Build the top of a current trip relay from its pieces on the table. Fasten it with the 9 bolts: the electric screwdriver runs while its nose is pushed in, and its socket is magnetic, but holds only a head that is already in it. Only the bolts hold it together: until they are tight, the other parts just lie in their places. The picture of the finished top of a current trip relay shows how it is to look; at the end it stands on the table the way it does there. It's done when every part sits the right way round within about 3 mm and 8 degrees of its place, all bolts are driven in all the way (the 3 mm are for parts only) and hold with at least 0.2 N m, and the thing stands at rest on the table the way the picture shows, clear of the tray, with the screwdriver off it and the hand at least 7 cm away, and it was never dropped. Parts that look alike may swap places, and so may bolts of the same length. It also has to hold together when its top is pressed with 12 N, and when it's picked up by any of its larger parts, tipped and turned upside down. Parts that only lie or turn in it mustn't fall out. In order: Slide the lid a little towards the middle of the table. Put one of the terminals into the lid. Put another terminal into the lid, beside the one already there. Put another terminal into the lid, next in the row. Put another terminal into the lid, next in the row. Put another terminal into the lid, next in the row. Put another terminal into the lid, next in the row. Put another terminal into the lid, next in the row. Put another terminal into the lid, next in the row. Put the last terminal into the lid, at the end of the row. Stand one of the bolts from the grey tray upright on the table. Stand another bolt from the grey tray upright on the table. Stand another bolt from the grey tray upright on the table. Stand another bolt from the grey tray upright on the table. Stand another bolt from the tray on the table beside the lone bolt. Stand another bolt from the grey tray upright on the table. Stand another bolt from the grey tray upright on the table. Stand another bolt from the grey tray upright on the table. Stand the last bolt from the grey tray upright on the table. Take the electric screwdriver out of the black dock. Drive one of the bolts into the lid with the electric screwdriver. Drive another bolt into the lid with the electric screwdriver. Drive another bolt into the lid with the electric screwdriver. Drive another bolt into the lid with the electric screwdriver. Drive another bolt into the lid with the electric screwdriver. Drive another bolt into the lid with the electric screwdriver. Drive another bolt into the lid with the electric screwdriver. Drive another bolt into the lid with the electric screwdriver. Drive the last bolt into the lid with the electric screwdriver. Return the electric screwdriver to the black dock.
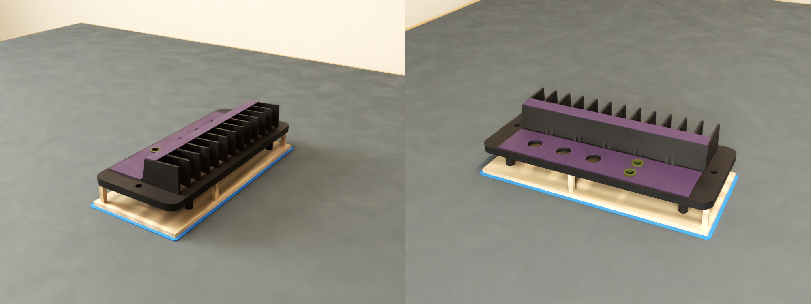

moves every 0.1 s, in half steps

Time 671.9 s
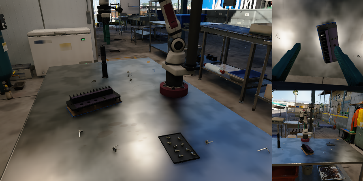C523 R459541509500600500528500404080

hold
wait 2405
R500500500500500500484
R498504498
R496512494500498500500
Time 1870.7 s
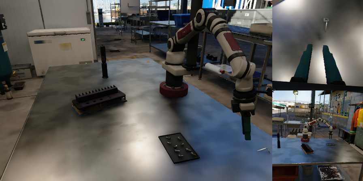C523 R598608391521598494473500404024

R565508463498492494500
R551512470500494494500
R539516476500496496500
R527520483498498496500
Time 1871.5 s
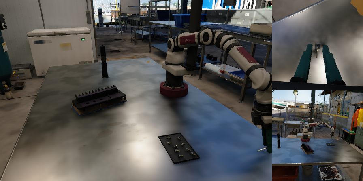C523 R612614383525597495478500402024

R502512500
R502508500
R502506498
R500504498
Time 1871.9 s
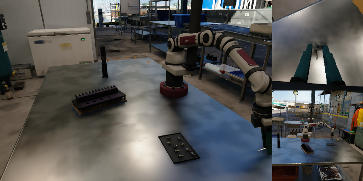C523 R612616383525597494478500402024

hold
hold
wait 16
R500502500500500500497
hold
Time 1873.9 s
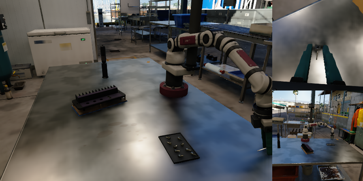C523 R612617383525597494478500402024

R500500500
R500500500500500500497
R500500500500500500497
hold
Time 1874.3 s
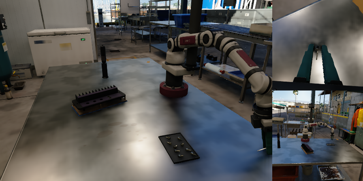C523 R612617383525597494478500402018

R500500500500500500497
hold
R500500500500500500497
hold
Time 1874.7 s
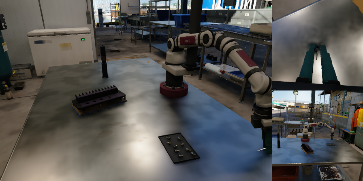C523 R612617383525597494478500402013

R500500500500500500497
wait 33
R500494500
R500488500
R494478504500498500500
R486472507500494500500
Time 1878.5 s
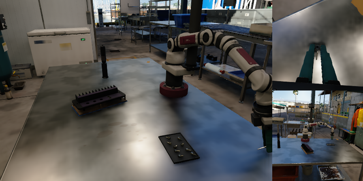C523 R612614383525597494479500402013

R471474515502488500500
R455482522502480500500
R439490530500474500500
R427494537500468502500
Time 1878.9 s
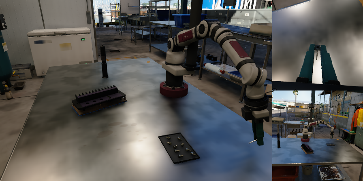C523 R603610387526596497492499400013

R420496541502464502500
R416498543502464502500
R414498543502462502500
R414496545502462502500
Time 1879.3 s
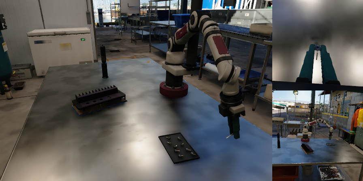C523 R585609396526597504519499402013

R414498547502462502500
R412500547502462502500
R414500543504462502500
R416498541504462502500
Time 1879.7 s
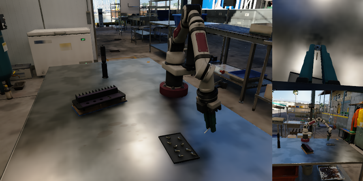C523 R567609405524597511545499411013

R416500543502462502500
R416502545502462502500
R414502545502462502500
R412500545502462502500
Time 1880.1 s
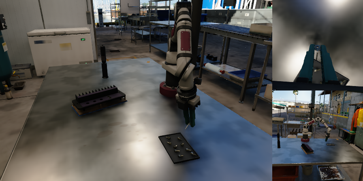C523 R549609414520597517567499426013

R412500543502462502500
R412502541502462502500
R414502541502462502500
R414502543500462502500
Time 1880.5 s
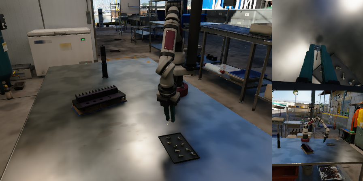C523 R531609423514596522585499447013

R414502543500462502500
R414502541502462504500
R414502543502462504500
R414502543502462502500
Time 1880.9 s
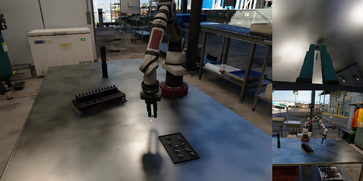C523 R513609433508597525596499473013

R412504545502462502500
R412504545500464502500
R414502543500464502500
R418502541502464502500
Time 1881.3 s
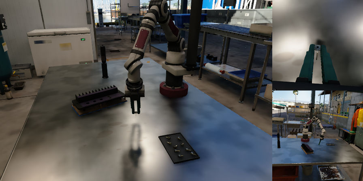C523 R497610441502597525600499496013

R425502537502468504500
R435502533500472504500
R449504526500478502500
R461508520502482502500
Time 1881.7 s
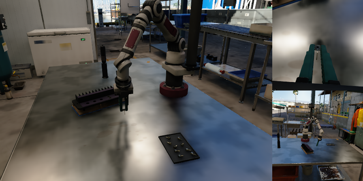C523 R481610449495597525598499520013

R470512513502486502500
R478514511500490502500
R486516507
R494516502500498502500
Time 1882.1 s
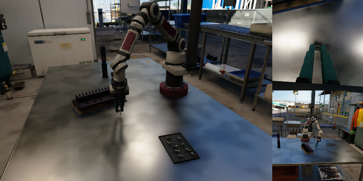C523 R476613451493597525596500527013

R498512500
R500510500
R498508500
R498506500
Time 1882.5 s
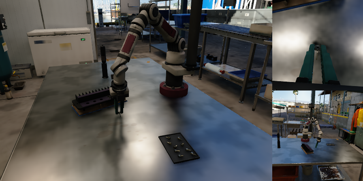C523 R476616451492596525596500528013

R500504500
R500504500
hold
hold
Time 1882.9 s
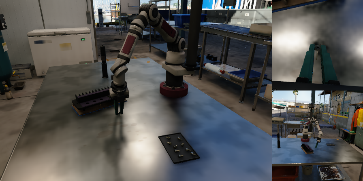C523 R476617452492596525596501528013

hold
hold
hold
hold
hold
hold
hold
hold
hold
hold
hold
hold
hold
hold
hold
hold
hold
hold
hold
hold
hold
hold
R500500500500500500508
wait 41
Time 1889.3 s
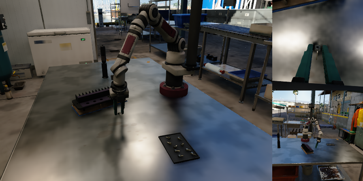C523 R476617451492596525596501528021

R500496500
R500490500
R500484500496500498500
R500480500490500496500
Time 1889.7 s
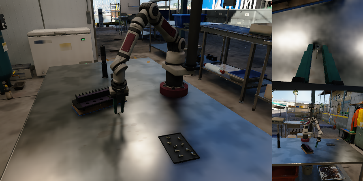C523 R476615451493597524596500528021

R500482502482500493500
R500490502472498491500
R500496504466500489500
R498498504464500489500
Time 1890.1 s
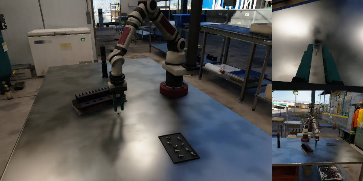C523 R476612452499600505596500528021

R498498504464500489500
R498496504466500489500
R498498504466500489500
R500502504468500489500
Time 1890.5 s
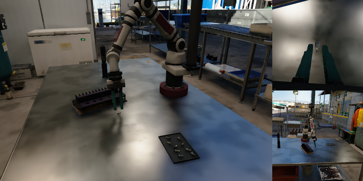C523 R475612454507597476596500528021

R498506502476500493500
R498512502486500497500
R500516502492500498500
R500516500
